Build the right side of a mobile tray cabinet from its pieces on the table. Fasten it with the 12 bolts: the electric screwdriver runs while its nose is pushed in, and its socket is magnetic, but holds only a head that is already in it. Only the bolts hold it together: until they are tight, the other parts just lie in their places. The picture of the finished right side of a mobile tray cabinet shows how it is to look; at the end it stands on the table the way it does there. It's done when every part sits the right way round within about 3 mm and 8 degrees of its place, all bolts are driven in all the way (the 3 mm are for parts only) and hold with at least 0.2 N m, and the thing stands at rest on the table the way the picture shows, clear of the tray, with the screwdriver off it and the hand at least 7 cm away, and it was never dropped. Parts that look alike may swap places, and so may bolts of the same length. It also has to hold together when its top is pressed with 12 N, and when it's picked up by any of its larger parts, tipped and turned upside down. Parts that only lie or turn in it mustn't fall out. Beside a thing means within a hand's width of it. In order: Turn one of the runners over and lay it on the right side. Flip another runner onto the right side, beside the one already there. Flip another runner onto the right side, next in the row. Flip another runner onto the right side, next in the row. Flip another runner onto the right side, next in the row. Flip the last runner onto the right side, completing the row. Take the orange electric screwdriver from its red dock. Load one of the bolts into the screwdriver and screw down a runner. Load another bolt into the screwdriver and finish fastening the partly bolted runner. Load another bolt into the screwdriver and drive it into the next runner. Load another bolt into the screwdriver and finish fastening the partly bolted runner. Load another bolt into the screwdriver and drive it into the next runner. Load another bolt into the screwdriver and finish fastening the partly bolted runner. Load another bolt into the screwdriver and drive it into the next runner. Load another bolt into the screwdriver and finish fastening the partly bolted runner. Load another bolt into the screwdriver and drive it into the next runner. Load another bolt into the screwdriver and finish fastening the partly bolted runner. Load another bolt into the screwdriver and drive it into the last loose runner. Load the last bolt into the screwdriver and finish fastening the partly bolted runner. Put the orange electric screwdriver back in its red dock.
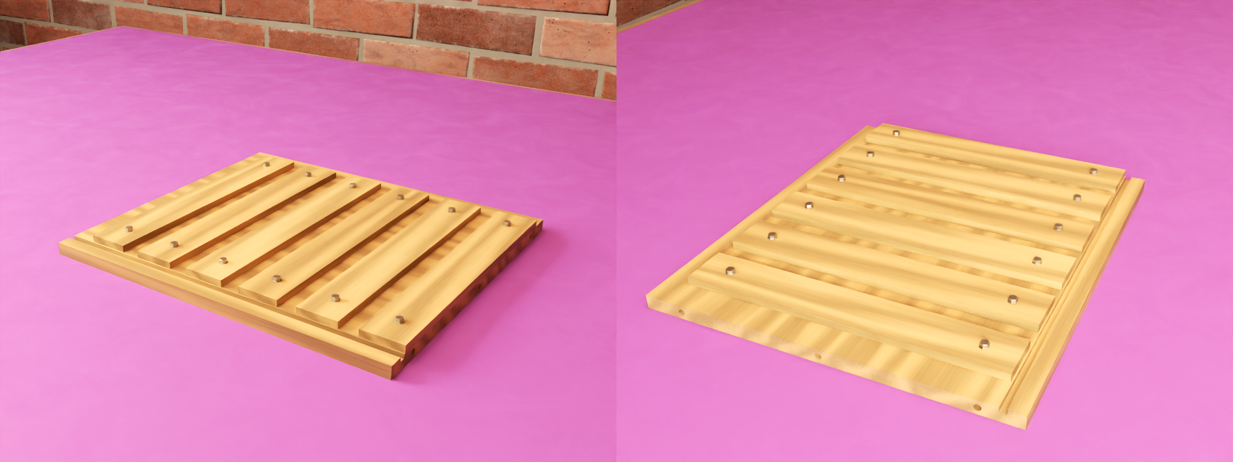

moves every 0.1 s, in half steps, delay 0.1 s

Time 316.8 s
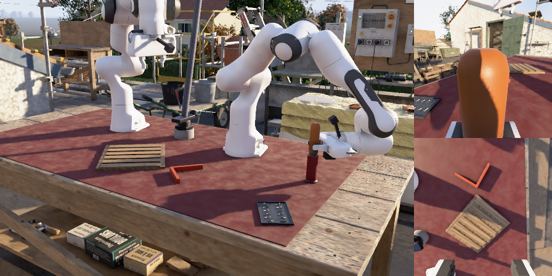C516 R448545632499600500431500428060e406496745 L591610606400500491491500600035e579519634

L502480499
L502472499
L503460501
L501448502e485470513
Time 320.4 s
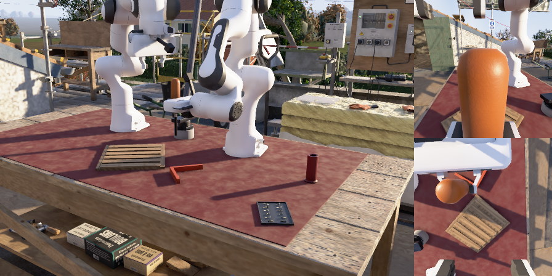C516 R448545632499600500431500428060e406496745 L463574632425500566566500575035e531483668

L426494512500512500500
L440496508500508500500
L457498506500504500500
L471500502500504500500
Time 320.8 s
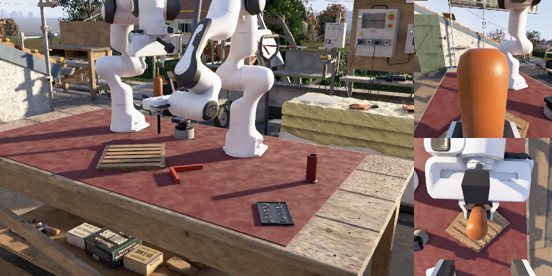C516 R448545632499600500431500428060e406496745 L449574634431501572572500569035e526485665

L486498499
L495498498
hold
hold
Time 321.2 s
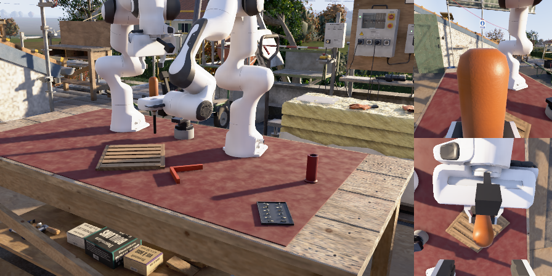C516 R448545632499600500431500428060e406496745 L446574635432501573573500568035e524485664

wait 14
R500500500500500500496
R500504500
R502512499
R501522497
R501534497
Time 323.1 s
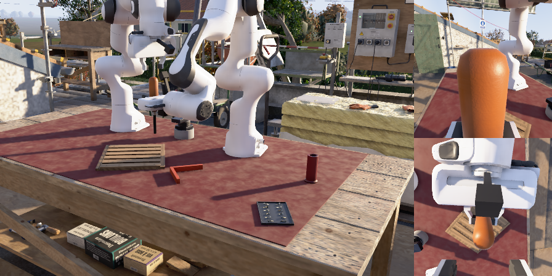C516 R448547632499600500431500428056e406496745 L446574635432501573573500568035e524485664

R499540498
R500542500
R500540500
R500540500
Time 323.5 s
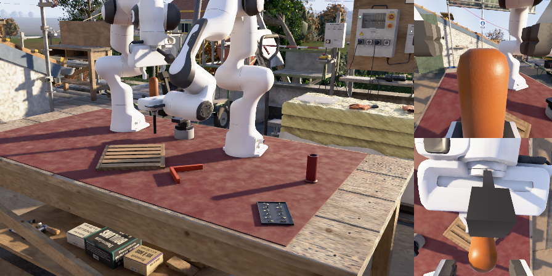C516 R448555632499600500431500428056e406496745 L446574635432501573573500568035e524485664

R500536500
R500530500
R502522499
R502514499
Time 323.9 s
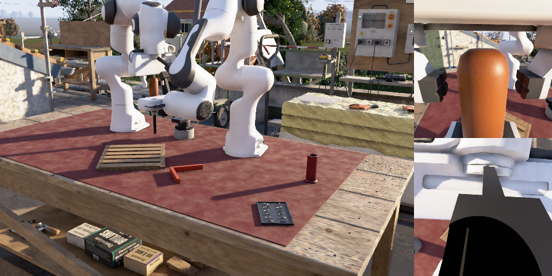C516 R448562632499600500431500428056e406496744 L446574635432501573573500568035e524485664

R500508500
hold
R500500500
R500498500500500500460
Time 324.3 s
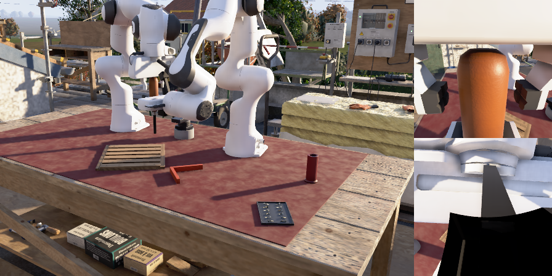C516 R448564632499600500431500428056e406497744 L446574635432501573573500568035e524485664

R500500500500500500460
R500500500500500500460
R500500500500500500460
R500500500500500500490
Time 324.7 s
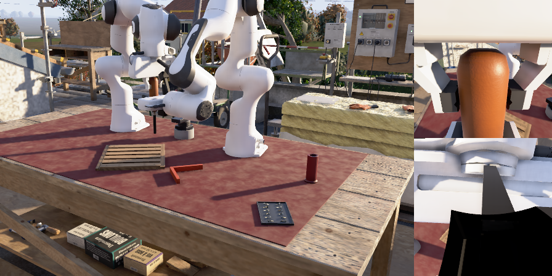C516 R448564632499600500431500428034e406497744 L446574635432501573573500568035e524485664

R500500500500500500490
R500500500500500500490
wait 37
L500500500500500500521
hold
hold
hold
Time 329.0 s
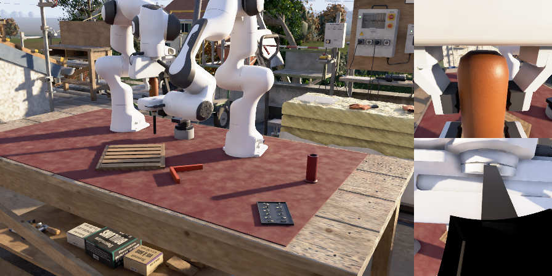C516 R448564632499600500431500428034e406497744 L446574635432501573573500568053e524485664

hold
hold
L502500499
L505500497
L510500490
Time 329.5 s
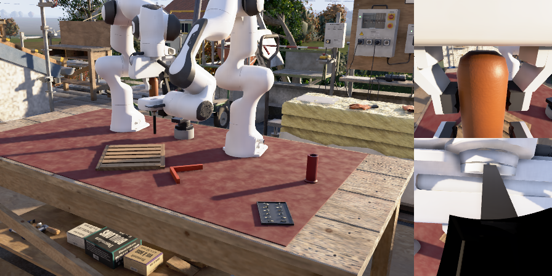C516 R448564632499600500431500428034e406497744 L446574634432501573573500568056e524485664

L515500482
L521500477
L527500471
L534504463496498497460
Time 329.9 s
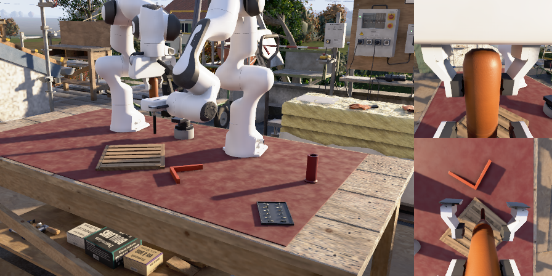C516 R448564632500600500431500428034e406497744 L450574631432501573573500568056e525486663

L538508458494496494460
L539512460490492490460
L541516459485490485460
L541520459483488482500
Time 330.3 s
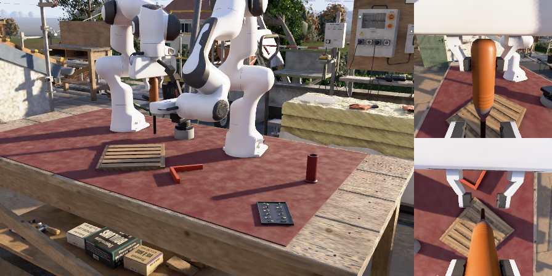C516 R448564632500600500431500428034e406497744 L458576622429509570570500572029e527486661

L541524459481486479500
L543528458479484475500
L542528456478484473500
L543530455477484472500
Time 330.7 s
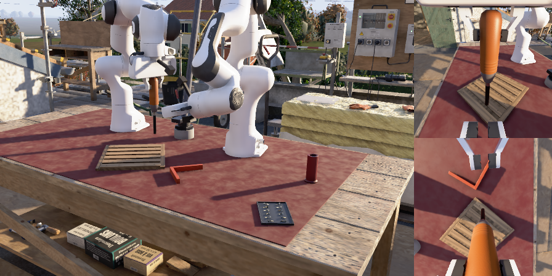C516 R448564632500600500431500428034e406497744 L467581613425529559562500579010e530484665

L546530456479484471500
L548530455482484471500
L549532452482484471500
L545530454483486473500
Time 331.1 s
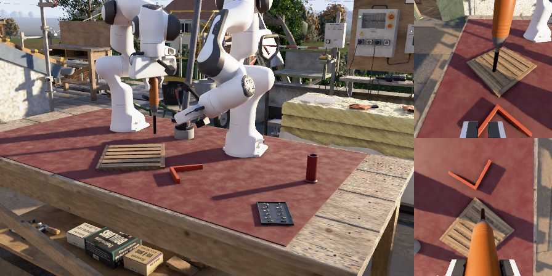C516 R448564632500600500431500428034e406497744 L477588603427552545552499585010e532483669

L537524463485488477500
L532520471489490481500
L530518472490492483500
L535524464490490478500
